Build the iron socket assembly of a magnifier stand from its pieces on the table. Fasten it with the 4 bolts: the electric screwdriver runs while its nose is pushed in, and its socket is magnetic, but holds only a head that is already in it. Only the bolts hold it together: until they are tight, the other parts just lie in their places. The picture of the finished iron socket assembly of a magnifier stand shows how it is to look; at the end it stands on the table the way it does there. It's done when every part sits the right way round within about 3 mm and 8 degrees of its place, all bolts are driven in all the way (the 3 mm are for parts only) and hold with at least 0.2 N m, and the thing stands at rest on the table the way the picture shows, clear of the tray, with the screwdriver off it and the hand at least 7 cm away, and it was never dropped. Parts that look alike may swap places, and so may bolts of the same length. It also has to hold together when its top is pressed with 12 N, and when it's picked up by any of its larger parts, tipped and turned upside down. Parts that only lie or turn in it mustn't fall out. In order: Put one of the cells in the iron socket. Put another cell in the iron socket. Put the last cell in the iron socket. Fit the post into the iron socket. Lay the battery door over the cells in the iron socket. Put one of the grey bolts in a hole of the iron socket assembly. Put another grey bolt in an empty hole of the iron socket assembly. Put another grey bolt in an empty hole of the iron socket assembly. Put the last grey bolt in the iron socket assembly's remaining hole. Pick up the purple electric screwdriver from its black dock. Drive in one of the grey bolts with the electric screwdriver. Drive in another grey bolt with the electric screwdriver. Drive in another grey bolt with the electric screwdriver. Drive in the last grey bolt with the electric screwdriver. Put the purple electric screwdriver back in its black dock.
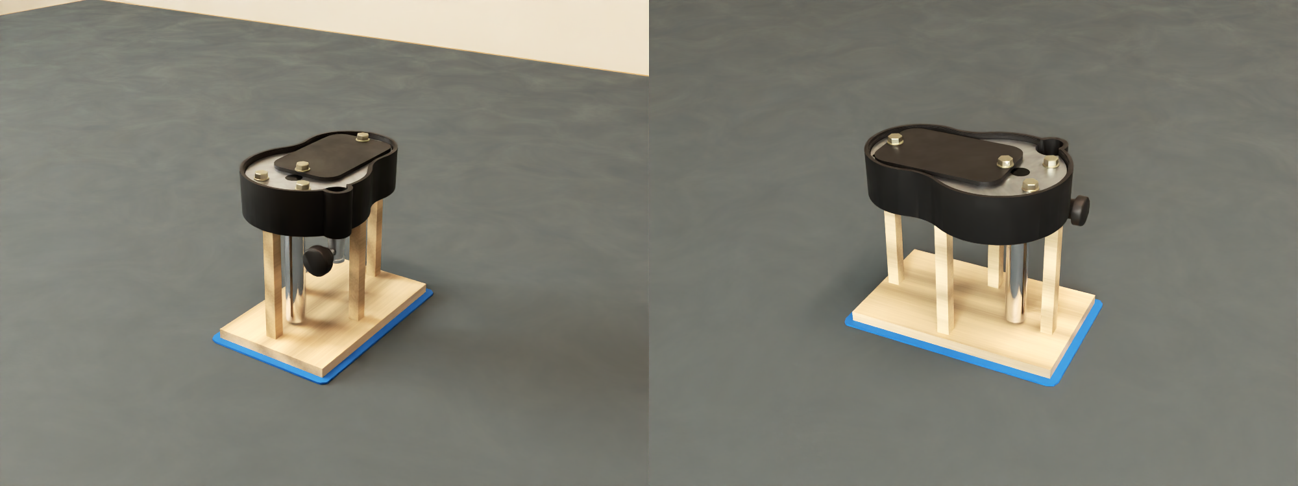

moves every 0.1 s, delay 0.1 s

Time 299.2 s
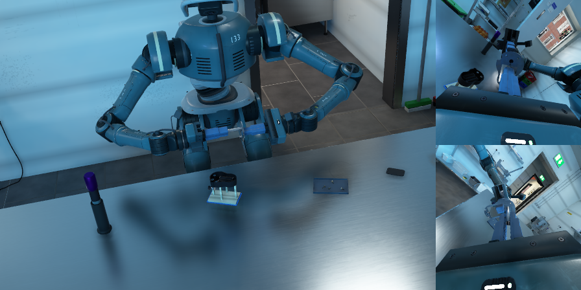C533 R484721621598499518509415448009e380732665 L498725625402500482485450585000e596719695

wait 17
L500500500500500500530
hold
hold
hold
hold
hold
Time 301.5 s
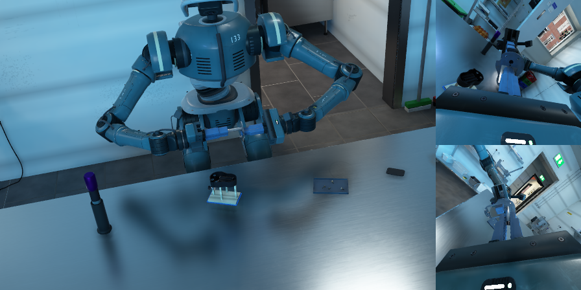C533 R484721621598499518509415448009e380732665 L497725625402500482485450585000e595719694

hold
hold
hold
hold
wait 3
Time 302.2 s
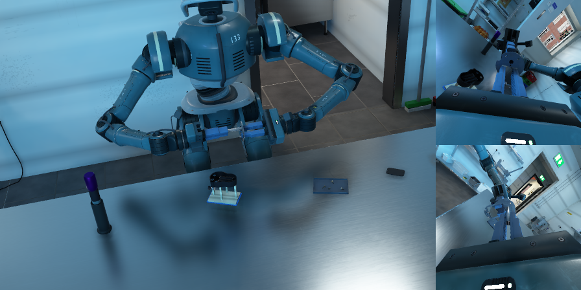C533 R484721621598499518509415448009e380732665 L497725625402500482485450585014e595719694

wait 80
R500500500500500500517
hold
hold
hold
R498500500 L502500500
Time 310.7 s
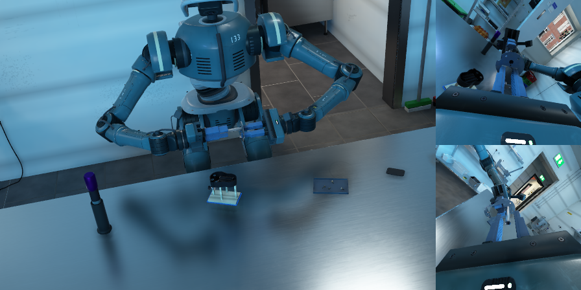C533 R484721621598499518509415448026e380732665 L497725625402500482485450585014e595719694

R494500498 L507500501
R488499497 L511500502499500498500
R479499496 L512501500497500493500
R471498496500500501500 L506503497494501485500
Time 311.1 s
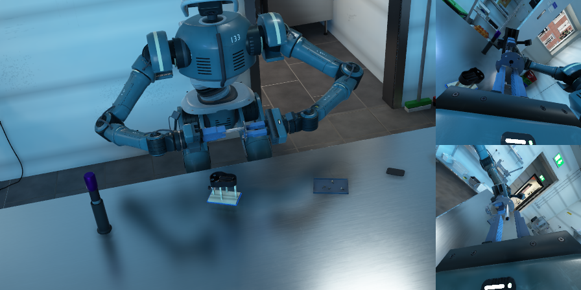C533 R481721620598499518509415448026e379731665 L500725626402501482484450585014e597718696

R468494496500500504500e481484506 L490506492490503473500e499458477
R465495499498499511500 L479508488486506464500
R457507506495499525500 L477508487484509460500
R451519511493500537500 L479509486485512459500
